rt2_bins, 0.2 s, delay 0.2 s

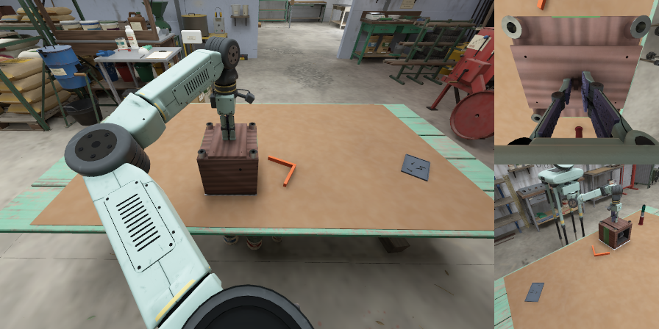R 787 65 220, 0 0 -100, -100 0 0, 18. Base. Head 0 43. Camera 239 0 582, 73 0 -68, 0 -100 0

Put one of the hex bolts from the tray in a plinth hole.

0 128 128 145 128 128 128 218 128 128 128 128 128
